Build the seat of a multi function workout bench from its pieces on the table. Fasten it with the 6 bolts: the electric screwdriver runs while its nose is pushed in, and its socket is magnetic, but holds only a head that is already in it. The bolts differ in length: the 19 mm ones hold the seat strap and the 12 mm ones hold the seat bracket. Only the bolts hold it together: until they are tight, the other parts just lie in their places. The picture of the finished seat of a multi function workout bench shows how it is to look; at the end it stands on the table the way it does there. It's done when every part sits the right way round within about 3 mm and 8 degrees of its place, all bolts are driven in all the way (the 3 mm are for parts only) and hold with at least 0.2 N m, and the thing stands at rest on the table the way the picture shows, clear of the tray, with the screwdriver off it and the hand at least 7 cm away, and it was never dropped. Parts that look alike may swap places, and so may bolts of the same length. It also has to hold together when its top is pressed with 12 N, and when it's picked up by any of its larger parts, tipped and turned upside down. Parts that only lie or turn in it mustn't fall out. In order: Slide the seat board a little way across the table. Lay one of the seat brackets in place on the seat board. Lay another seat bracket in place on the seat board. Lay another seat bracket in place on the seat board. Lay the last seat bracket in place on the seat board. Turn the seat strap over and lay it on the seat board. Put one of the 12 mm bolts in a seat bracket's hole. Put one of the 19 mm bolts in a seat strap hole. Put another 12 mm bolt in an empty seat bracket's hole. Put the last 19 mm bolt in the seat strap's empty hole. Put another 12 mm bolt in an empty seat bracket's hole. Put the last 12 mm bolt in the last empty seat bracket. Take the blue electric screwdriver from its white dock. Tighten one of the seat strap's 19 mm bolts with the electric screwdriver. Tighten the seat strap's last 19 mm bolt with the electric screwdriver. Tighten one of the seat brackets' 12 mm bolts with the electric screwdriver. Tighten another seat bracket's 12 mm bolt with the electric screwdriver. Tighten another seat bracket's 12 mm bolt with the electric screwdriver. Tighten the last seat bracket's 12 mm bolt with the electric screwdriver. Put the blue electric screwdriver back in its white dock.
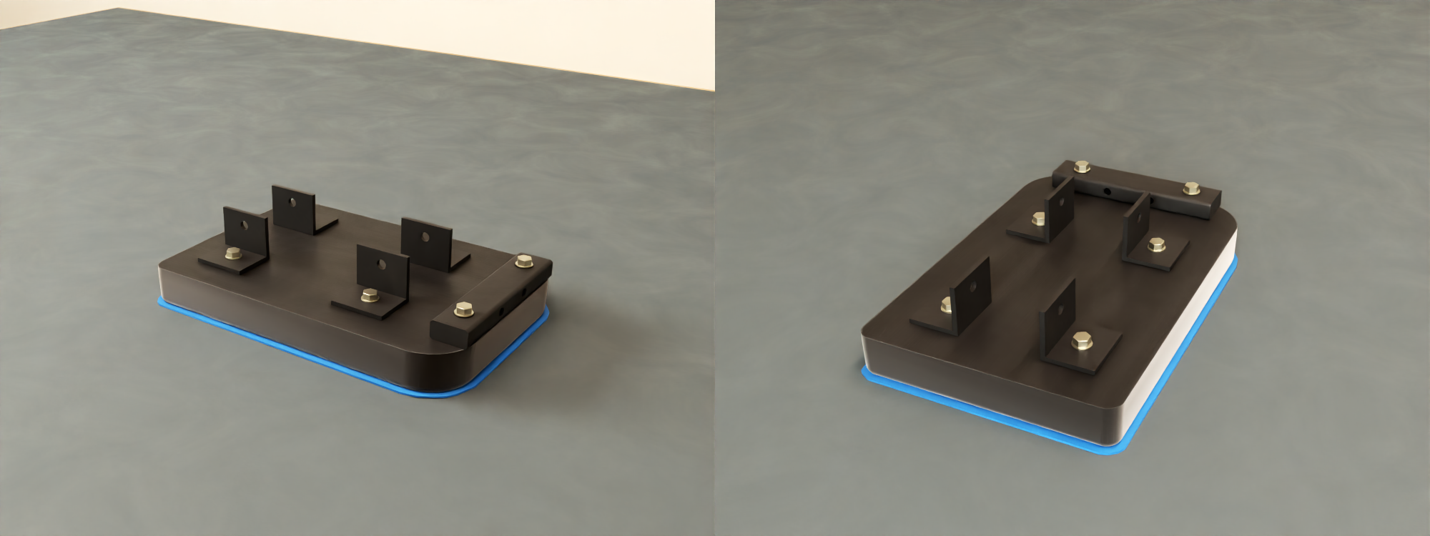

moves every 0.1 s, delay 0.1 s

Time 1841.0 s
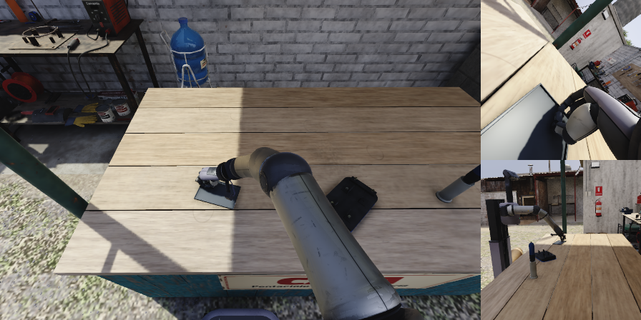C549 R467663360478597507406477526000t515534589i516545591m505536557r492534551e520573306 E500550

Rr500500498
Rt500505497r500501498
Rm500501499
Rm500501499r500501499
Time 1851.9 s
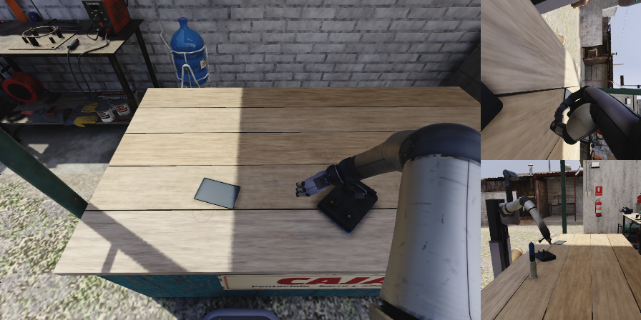C549 R552647346469585543415495447000t514533590i516545592m505537556r492535550e568551300 E500550

R535495492507491501500i500498499
R527496495505493501500
R520497497504494501500
R514498497
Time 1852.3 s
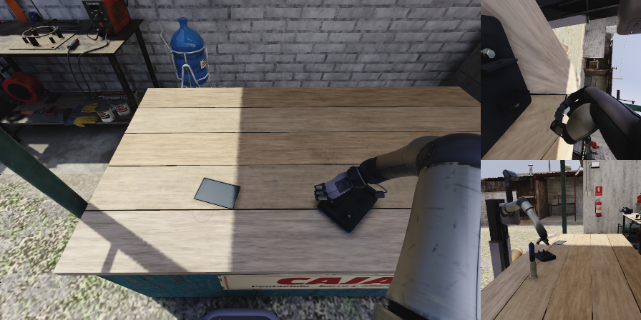C549 R564646343462580546422499438000t514534590i516546592m505537556r492535550e574554297 E500550

R510499498502497501500
R507499499
R505499499501498500500
R503499499501499500500
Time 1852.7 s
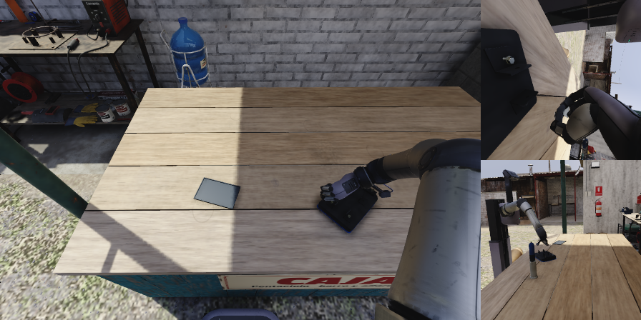C549 R567646343460579546424499435000t514534590i516546592m505537556r492535550e576555297 E500550

hold
hold
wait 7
B500499500
B500490500
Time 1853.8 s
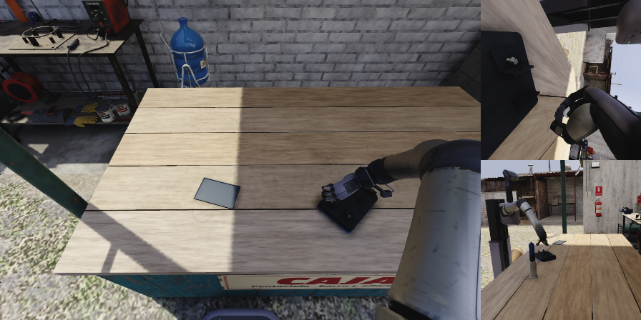C549 R568646343460579546424499435000t514534590i516546592m505537556r492535550e576556296 E500550

B500476500
B500460501
B501448501
Ri501497498 B501442501
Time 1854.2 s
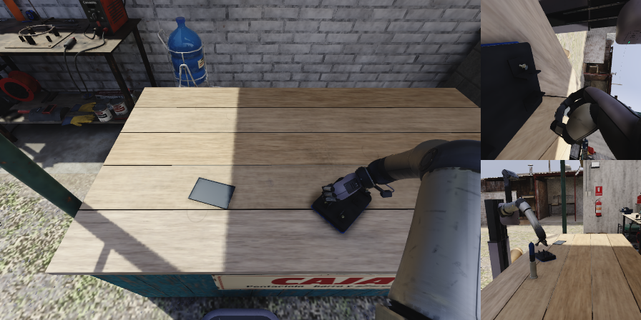C550 R575647340460579547424500436000t514534590i516546592m505537556r492535550e587558293 E500550

B500442500
B500448500
B500459500
B500474501
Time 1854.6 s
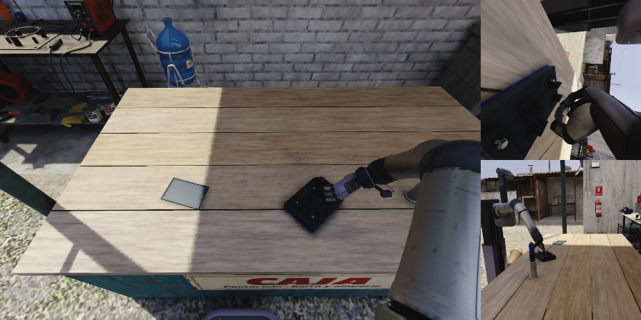C550 R570648339460579546424499435000t514534590i516545592m505537556r492535550e577558293 E500550

hold
hold
hold
hold
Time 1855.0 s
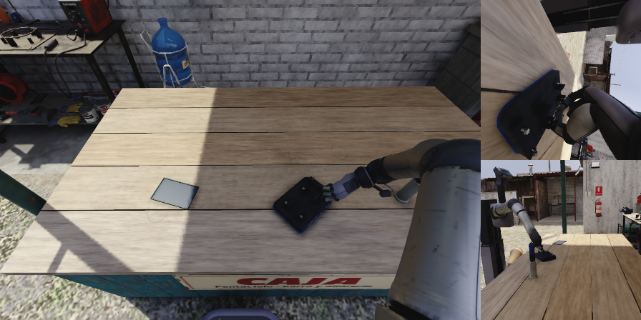C550 R567648340460579546424499435000t514534590i516545592m505537556r492535550e575558293 E500550

hold
hold
hold
hold
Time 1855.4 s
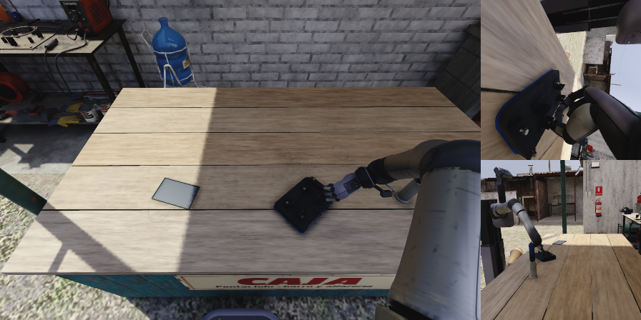C550 R566648340459579546425499434000t514534590i516545592m505537556r492535550e575558294 E500550

Rt501502499
hold
hold
Ri500498499
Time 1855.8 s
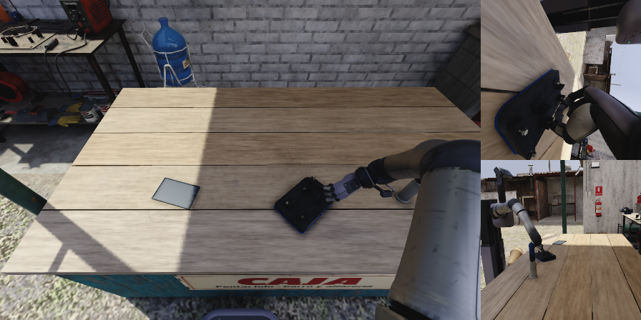C550 R567648341459579546425499434000t515533590i516545591m505537556r492535550e575558294 E500550

hold
hold
hold
hold
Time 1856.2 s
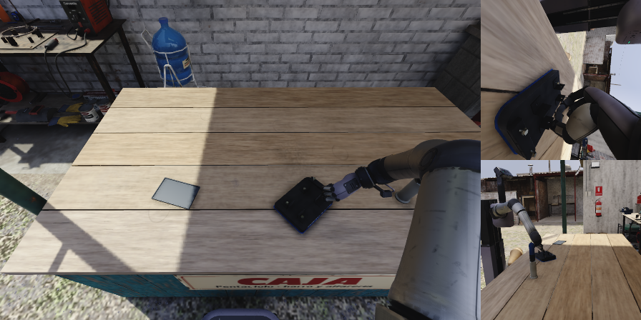C550 R567648341459579546425499434000t515533590i516545592m505537556r492535550e575558294 E500550

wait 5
R499502499
R499508500
R499513499
R499515499
R499513498
